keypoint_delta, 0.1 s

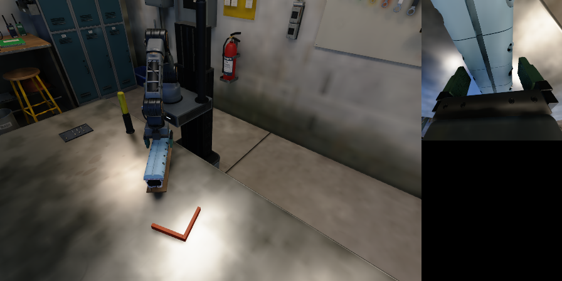R -221 620 759, 0 100 0, 100 0 6, 94. Base. Camera 1476, 1 62 79, 100 -2 0

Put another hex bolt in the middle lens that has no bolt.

R500491500500500500500500500 B500500500
